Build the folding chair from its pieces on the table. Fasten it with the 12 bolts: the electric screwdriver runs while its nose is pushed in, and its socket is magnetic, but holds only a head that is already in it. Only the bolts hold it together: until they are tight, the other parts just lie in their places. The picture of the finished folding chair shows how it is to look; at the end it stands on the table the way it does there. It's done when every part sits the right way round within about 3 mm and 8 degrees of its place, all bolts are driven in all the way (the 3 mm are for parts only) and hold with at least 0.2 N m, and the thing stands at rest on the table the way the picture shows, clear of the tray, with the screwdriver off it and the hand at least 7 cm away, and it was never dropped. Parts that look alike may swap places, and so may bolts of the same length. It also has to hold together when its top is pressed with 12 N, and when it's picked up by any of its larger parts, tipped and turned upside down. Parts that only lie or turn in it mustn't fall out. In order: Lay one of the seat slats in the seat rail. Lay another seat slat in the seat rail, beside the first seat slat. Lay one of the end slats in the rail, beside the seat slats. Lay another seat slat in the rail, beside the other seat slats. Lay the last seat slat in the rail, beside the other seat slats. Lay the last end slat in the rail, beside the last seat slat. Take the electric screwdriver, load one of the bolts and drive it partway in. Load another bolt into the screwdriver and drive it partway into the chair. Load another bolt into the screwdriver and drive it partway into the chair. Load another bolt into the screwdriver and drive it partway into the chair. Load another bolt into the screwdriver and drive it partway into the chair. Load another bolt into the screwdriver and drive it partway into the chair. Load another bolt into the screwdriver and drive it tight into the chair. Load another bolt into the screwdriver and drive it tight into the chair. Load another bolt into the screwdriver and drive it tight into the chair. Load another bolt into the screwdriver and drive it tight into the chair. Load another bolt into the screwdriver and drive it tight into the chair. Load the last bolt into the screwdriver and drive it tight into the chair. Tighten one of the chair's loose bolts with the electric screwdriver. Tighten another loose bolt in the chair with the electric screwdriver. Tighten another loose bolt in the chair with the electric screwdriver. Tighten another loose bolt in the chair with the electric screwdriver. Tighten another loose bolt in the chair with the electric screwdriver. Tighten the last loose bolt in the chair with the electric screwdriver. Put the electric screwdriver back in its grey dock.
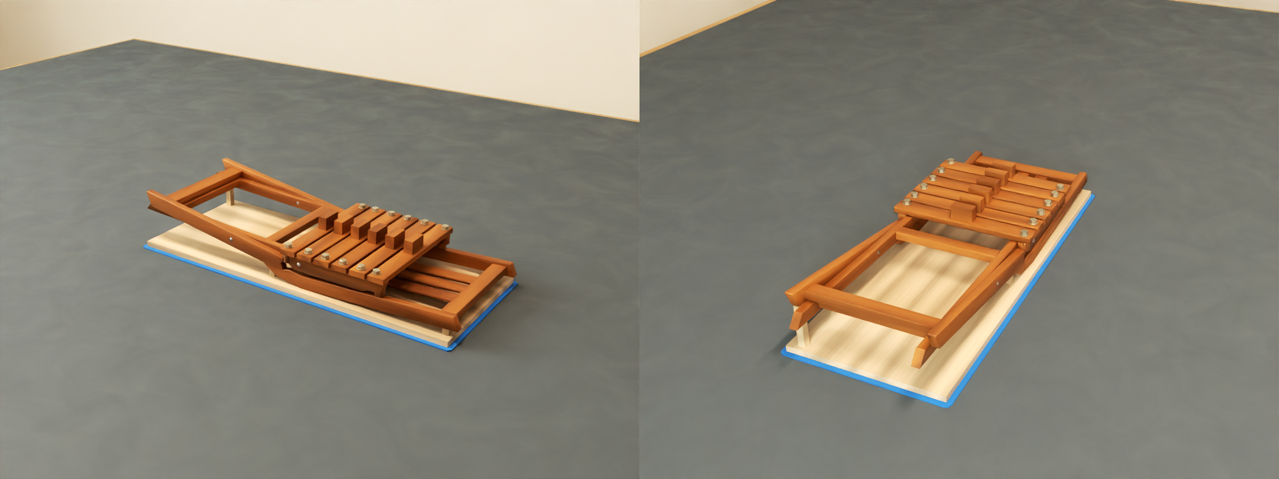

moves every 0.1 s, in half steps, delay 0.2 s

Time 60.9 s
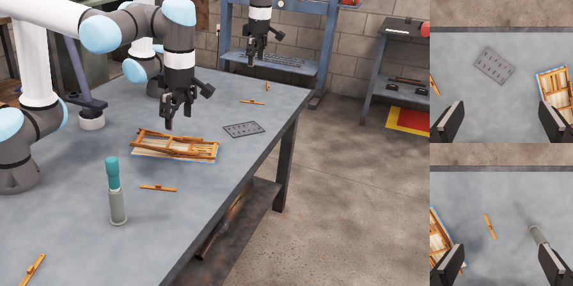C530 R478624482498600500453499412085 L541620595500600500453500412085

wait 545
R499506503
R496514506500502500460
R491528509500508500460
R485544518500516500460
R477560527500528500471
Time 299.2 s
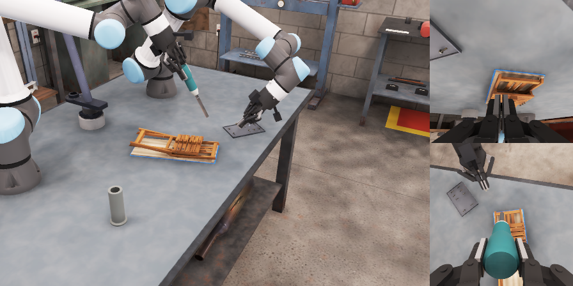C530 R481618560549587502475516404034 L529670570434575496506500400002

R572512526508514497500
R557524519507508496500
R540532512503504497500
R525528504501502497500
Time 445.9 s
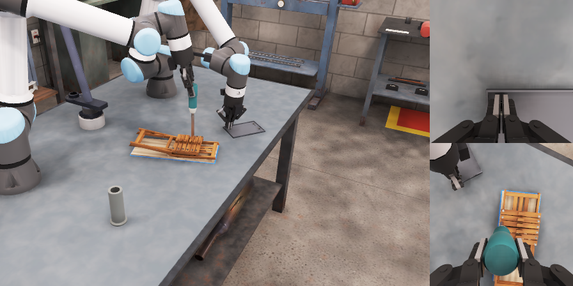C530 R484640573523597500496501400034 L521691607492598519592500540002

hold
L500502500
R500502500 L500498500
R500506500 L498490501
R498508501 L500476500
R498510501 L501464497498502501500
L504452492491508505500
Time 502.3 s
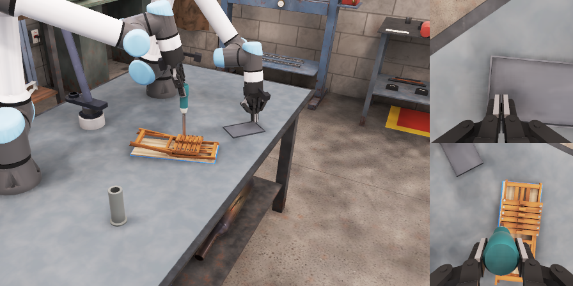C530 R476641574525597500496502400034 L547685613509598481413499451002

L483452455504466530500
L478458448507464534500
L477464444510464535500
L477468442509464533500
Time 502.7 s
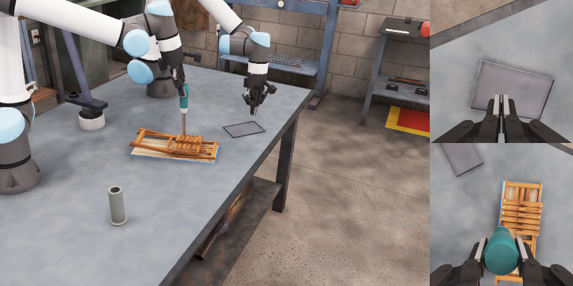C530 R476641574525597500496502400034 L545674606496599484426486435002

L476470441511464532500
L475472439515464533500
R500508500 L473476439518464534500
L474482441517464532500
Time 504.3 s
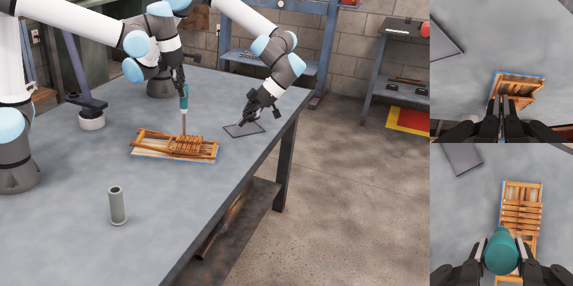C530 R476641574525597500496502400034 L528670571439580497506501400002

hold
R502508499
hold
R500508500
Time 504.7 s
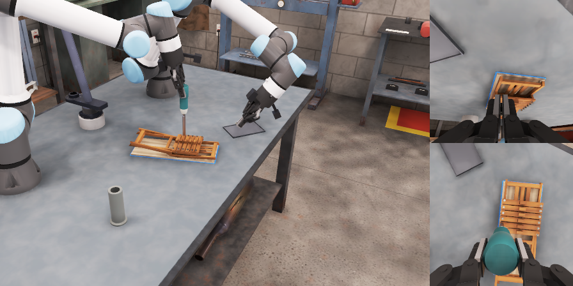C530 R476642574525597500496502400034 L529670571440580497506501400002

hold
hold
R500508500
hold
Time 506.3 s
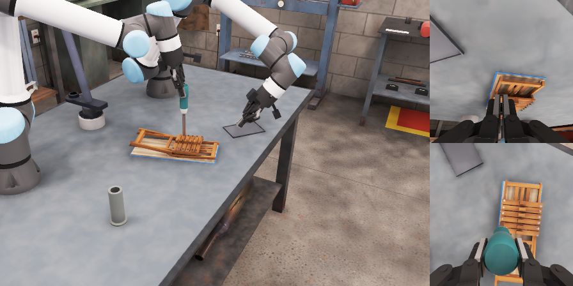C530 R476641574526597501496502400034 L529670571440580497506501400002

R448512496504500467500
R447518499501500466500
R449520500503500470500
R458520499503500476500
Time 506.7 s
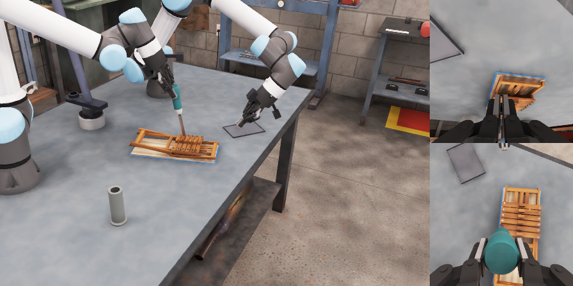C530 R466642574548588502497504400034 L529670571440580497506501400002

R468516498501500485500
R481502500501500496500
R494488500
R502472499
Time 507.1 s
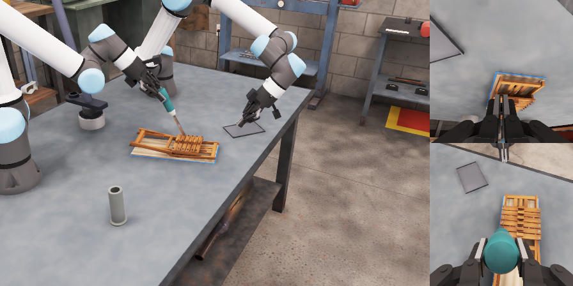C530 R457645573568573503498506400034 L529670571440580497506501400002

R503468497
R501482497
hold
hold
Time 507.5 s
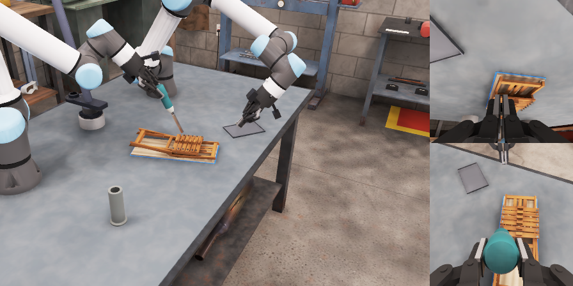C530 R456641573566575503497506400034 L529670571440580497506501400002

hold
R500498500
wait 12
R496492501
R494482500
R497462499499498498500
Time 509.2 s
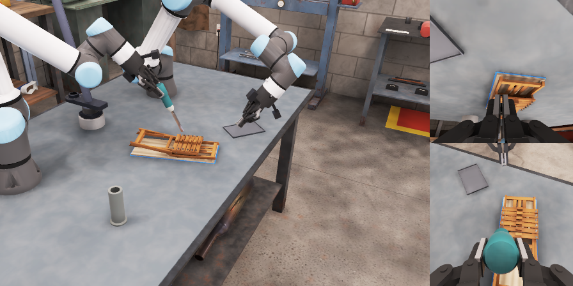C530 R457641573566575503497506400034 L529670571440580497506501400002

R506444498499496498500
R530438496497494497500
R559442495496492495500
R578452495496492495500
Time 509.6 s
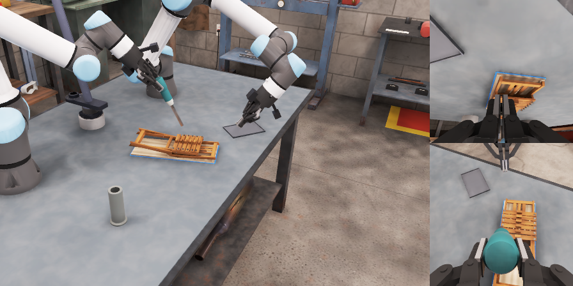C530 R456633573567575503499506400034 L529670571440580497506501400002

R588456492496492493500
R592466492496492493500
R596472491496492493500
R594484490496492493500
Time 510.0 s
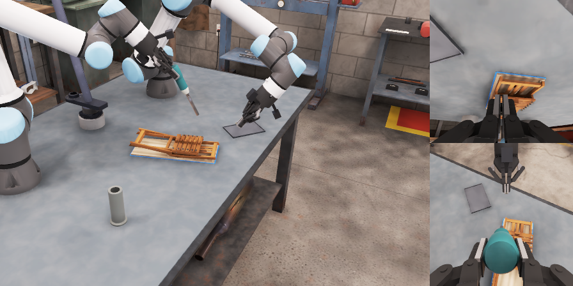C530 R472622571568573505505502400034 L528670571440580497506501400002

R587498490496492493500
R571514493
R552526497498498494500
R531528498
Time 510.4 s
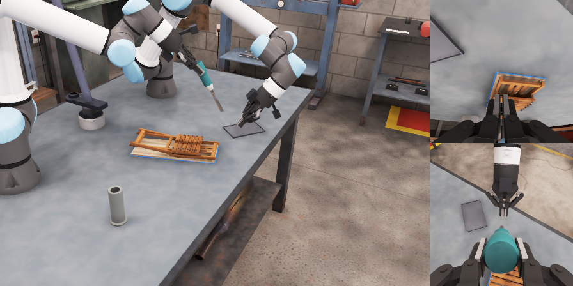C530 R493619569570571506511498401034 L529670571440580497506501400002

R515522499
R504512501
hold
hold
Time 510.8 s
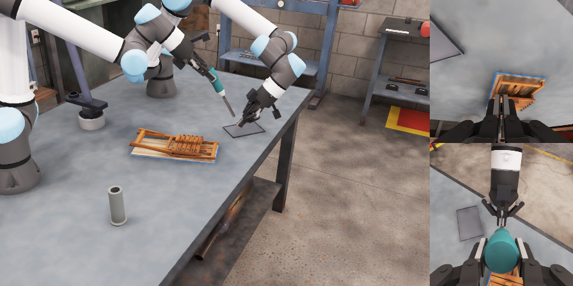C530 R501624569572570506512497401034 L529670571440580497506501400002

hold
R500498500
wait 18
L500498500
L496484499
L489468497
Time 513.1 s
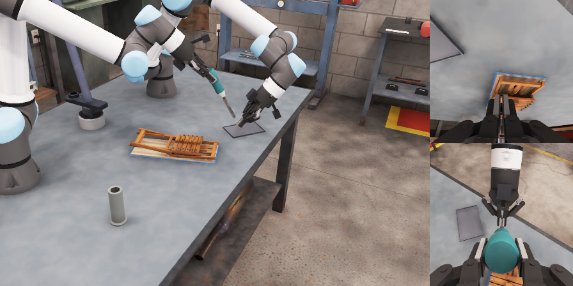C530 R501625569572570506512497401034 L529670571440580497506501400002

L489464497
L493478498
hold
hold
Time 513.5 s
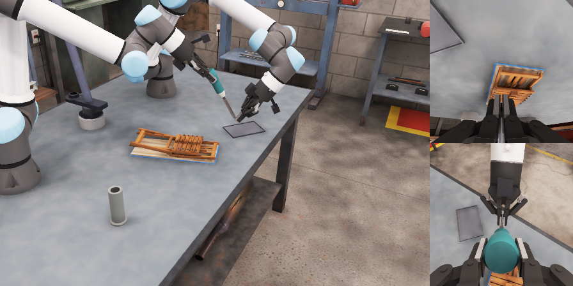C530 R501625569572569506512497401034 L527664570440580497506500400002

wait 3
R501500502504504501500
R501500502506512500500
R501500502508516499500
R500500500510516499500
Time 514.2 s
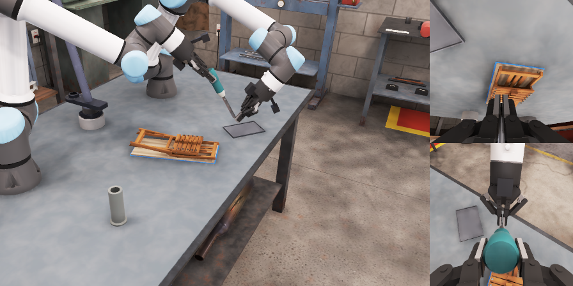C530 R500624569572569506510498401034 L527664570440580497506501400002

R500500500
R501502502500498500500
R501500502497494499500
R500500500
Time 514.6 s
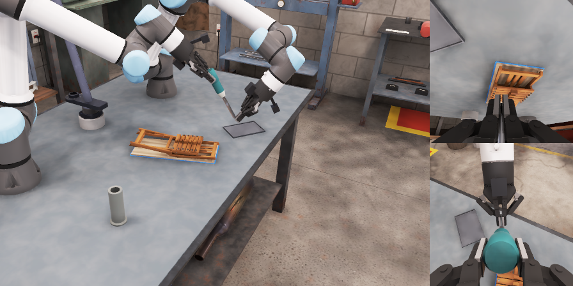C530 R501625569572569502500503400034 L527664570440580497506501400002

R500500500500498500500
hold
hold
hold
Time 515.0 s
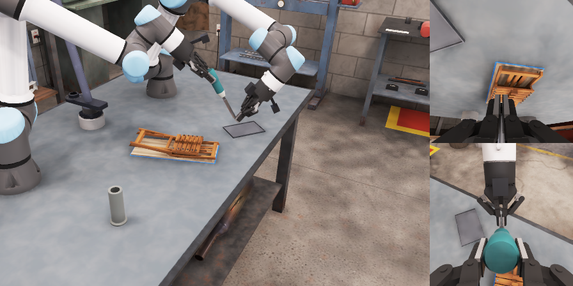C530 R501625569572569503502502400034 L527664570440580497506500400002

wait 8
L500500500500500500514
L500500500500500500503
hold
R498492501 L503496501
R496484499 L507492502
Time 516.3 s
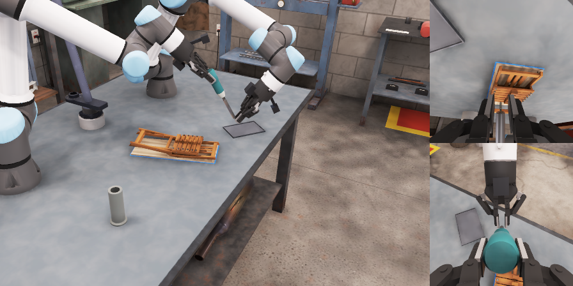C530 R501625569572569503503502400034 L527664570440580497506500400007

R487470498500500500500 L513484502
R476456497499500504500 L523474505501500497500
R463452502499502511500 L531468517499500485500
R452458508500502519500 L537468534499502473500
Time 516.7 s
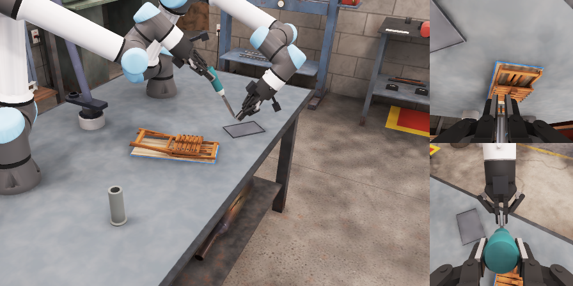C530 R499622569572569503503502400034 L528662570440580497506501400008

R447474511500502525500 L539478552502502461500
R445492512501502527500 L537490568502502455500
R445508512499504528500 L532500571501504453500
R448518515499504528500 L528508571502504455500
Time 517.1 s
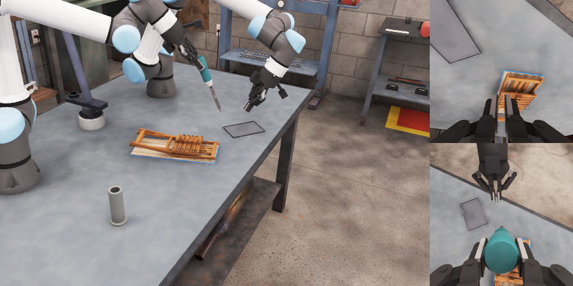C530 R489614570562578503501502400034 L536656578455589498505500400008

R454530515499502528500 L523518562503502459500
R458542514501502527500 L516524549502502463500
R468556511499504523500 L511530534501502472500
R479562507498502520500 L506532517501502483500
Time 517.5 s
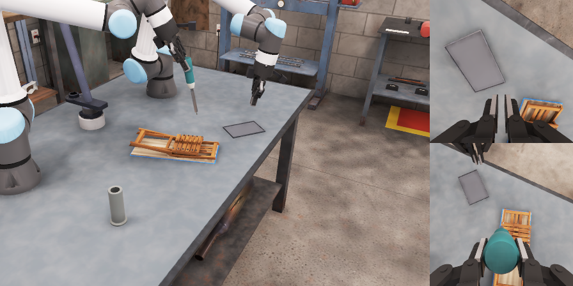C530 R478617573545589501499501400034 L542658592485599499503500400008

R489562504498502513500 L501530510501500491500
R497550503500500506500 L499520504501500496500
R499538503501500502500 L500510500
R498522501 L500504500
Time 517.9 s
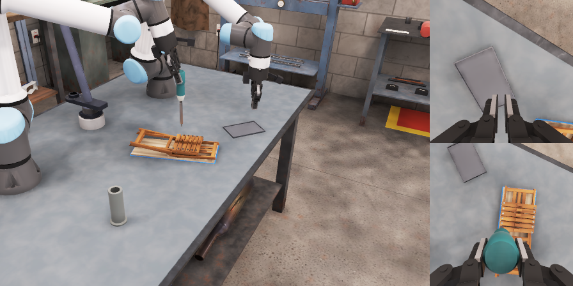C530 R473630575531595499496500400034 L544664597499600500502500400008

R498510501
L500500500
hold
hold
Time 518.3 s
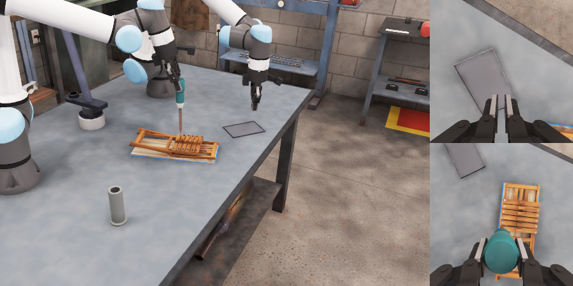C530 R472636575530595499496501400034 L544666598500600500502500400008

hold
hold
hold
hold
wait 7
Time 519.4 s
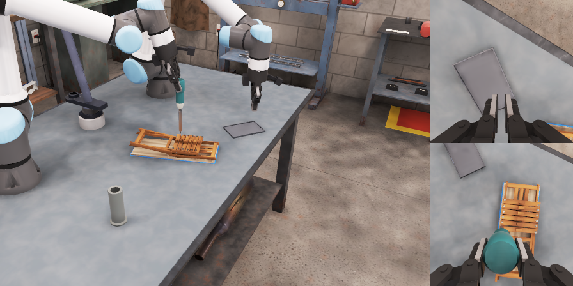C530 R472636575530595499496501400034 L544665597500600500502500400008

hold
hold
hold
hold
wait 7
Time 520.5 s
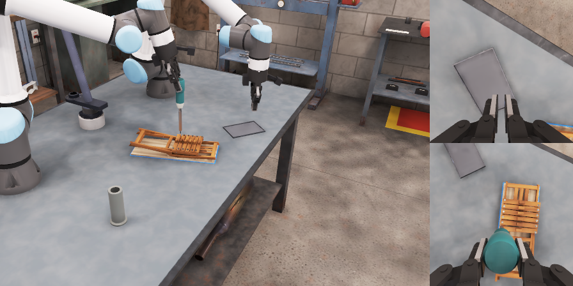C530 R472636575530595499496501400034 L544665597500600500502500400008

hold
R500500500
R496508501
R494516500
R494512502
R498504501
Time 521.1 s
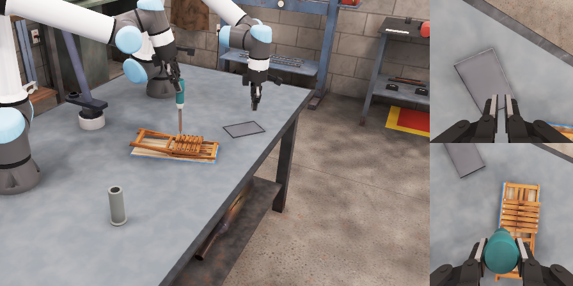C530 R472637575530595499496501400034 L544666597500600500502500400008

hold
hold
hold
hold
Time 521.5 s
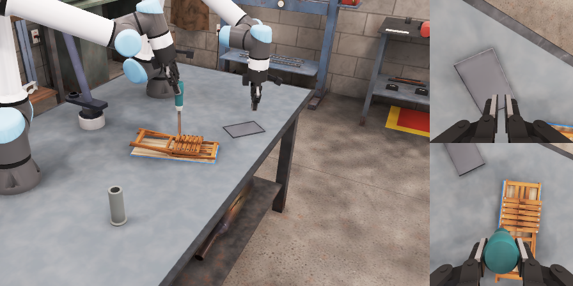C530 R471639576530595499496501400034 L544665597500600500502500400008

hold
hold
hold
hold
R502498499
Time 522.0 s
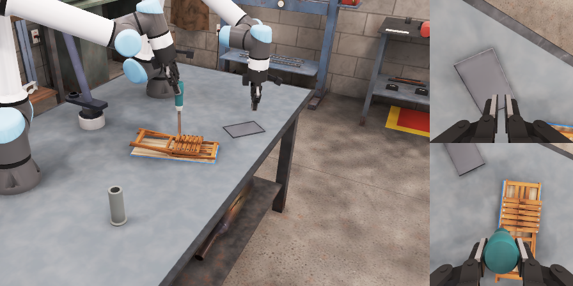C530 R471639576530595499496501400034 L544665597500600500502500400008

R504496499
R506498498
hold
hold
hold
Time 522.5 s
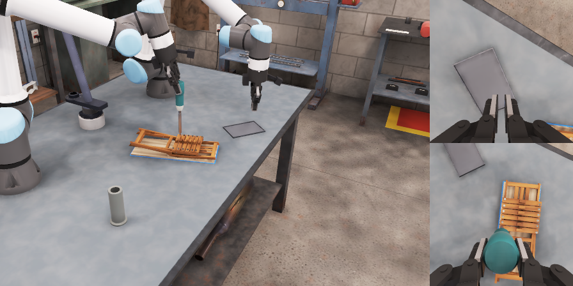C530 R472639575530595499496501400034 L544665597500600500502500400008

hold
hold
hold
hold
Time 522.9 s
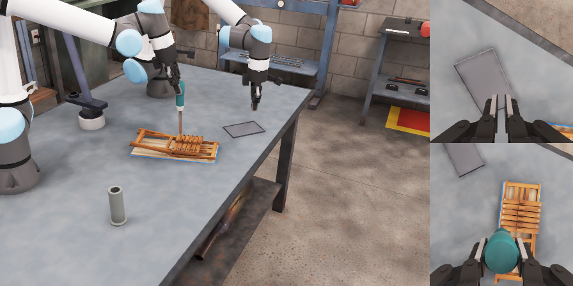C530 R472639575530595499496501400034 L544665597500600500502500400008

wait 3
R501502502
R501506502
R500506500
hold
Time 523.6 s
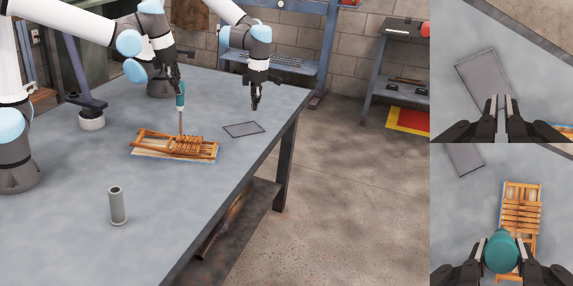C530 R472639575530595499496501400034 L544665597500600500502500400008

R500500500
hold
hold
hold
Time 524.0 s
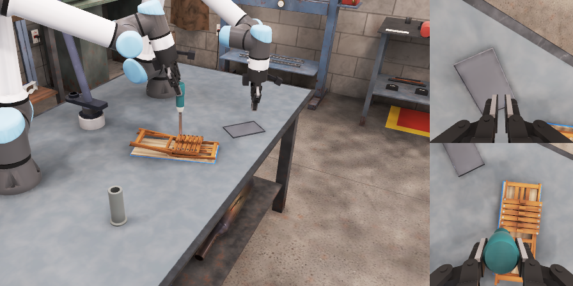C530 R472640575530595499496500400034 L544665597500600500502500400008

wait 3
R500502500
R500504500
R500506500
R500510500
hold
hold
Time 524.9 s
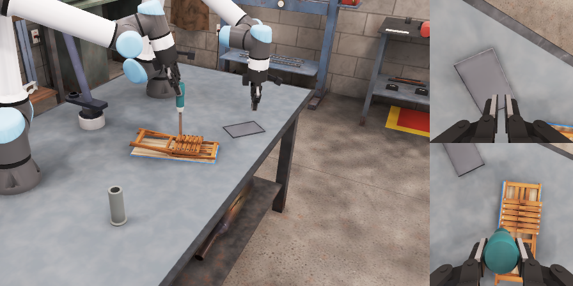C530 R472640575530595499496500400034 L544665597500600500502500400008

R501508502
hold
R500508500
hold
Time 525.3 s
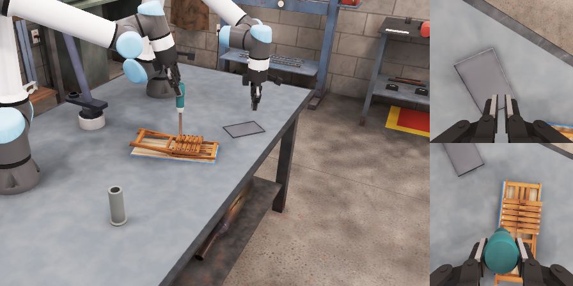C530 R472641575530595499496500400034 L544665597500600500502500400008

hold
hold
hold
R500508500
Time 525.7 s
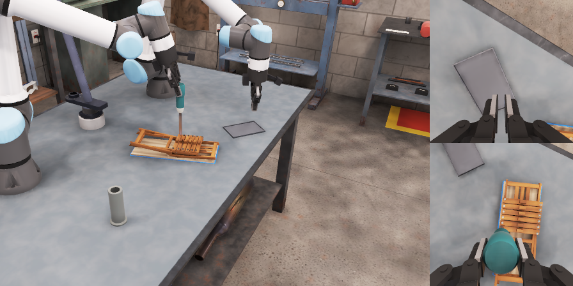C530 R472641575530595499496500400034 L544665597500600500502500400008

hold
R500508500
hold
R500508500
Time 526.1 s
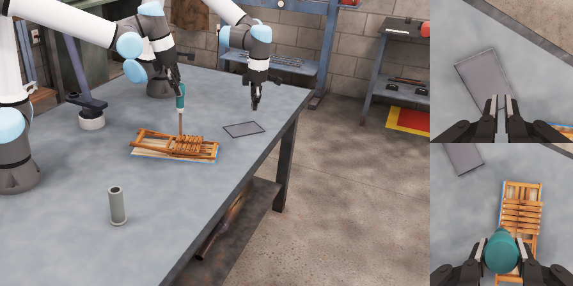C530 R472641575530595499496500400034 L544665597500600500502500400008

hold
hold
hold
hold
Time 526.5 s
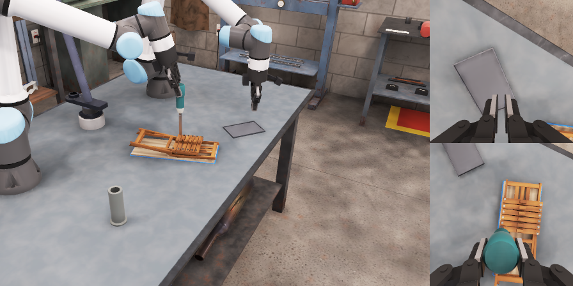C530 R472641575530595499496500400034 L544665597500600500502500400008

hold
R500508500
hold
R500508500
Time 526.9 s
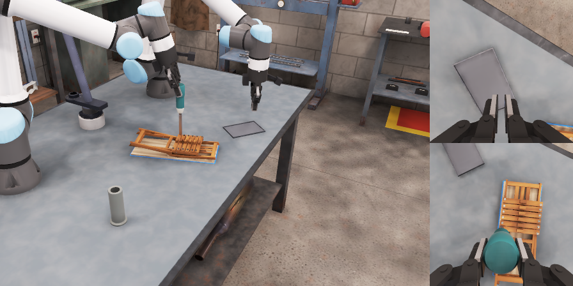C530 R472641575530595499496500400034 L544665597500600500502500400008

hold
hold
R500508500
hold
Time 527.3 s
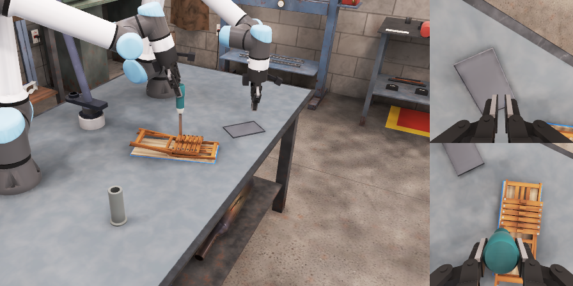C530 R472641575530595499496500400034 L544665597500600500502500400008

R501508502
hold
R498508501
hold
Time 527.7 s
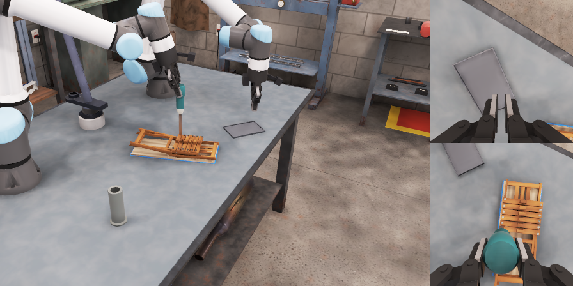C530 R472642576530595499496500400034 L544665597500600500502500400008

R500508500
hold
R500508500
hold
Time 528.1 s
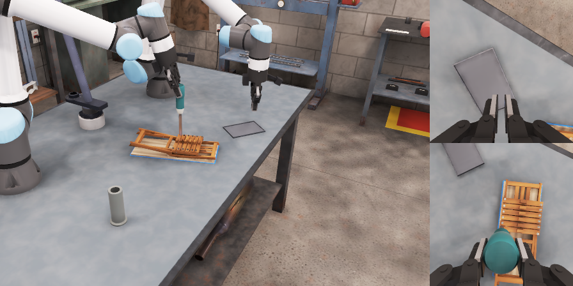C530 R472642576531595499496500400034 L544665597500600500502500400008

hold
R500508500
hold
hold
